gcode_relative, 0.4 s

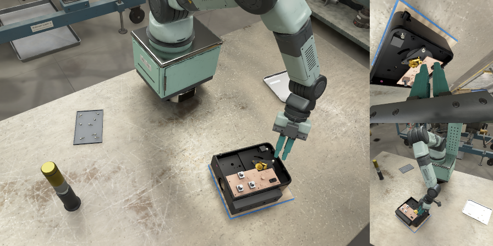R 508 44 125, 31 -35 -88, 85 51 10, 12. Camera 662 -489 829, -46 40 -80, 57 82 8

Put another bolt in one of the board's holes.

G91 G1 X1.3 Y-1.7 Z-6.6 A1.2 B6.1 C30.6 S12.0
